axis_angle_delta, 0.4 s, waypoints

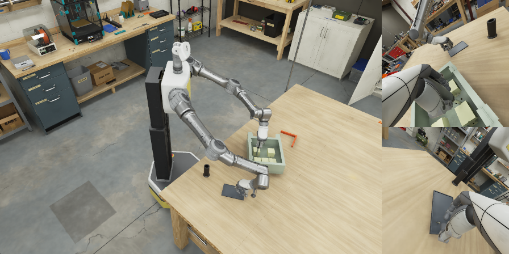R 515 -563 26, 0 0 -100, -82 58 0, 1, tips 18 38 122, 19 63 124, 7 47 80, -11 44 72. L 645 -211 143, 3 7 -100, 6 100 8, 21, tips 16 -31 133, 27 -67 134, 7 -70 134, -11 -46 60. Base. Camera 288 -1589 1554, -7 73 -68, 100 8 -1

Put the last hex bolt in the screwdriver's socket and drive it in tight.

right position: -0.5 -0.8 -2.0; rotation: -0.76 -0.53 -0.37 0.1; gripper: 0.1; thumb: 0.0 0.1 0.0; index: 0.0 -0.1 0.0; middle: 0.0 0.0 0.0; ring: 0.0 0.0 0.0
left position: 0.2 0.0 -0.6; rotation: -0.82 -0.49 0.29 0.3; gripper: 0.6; thumb: -0.7 -3.4 -1.4; index: -0.3 1.2 -0.4; middle: -0.1 1.8 -0.9; ring: 0.0 0.1 0.0
base: 0.0 0.0 0.0
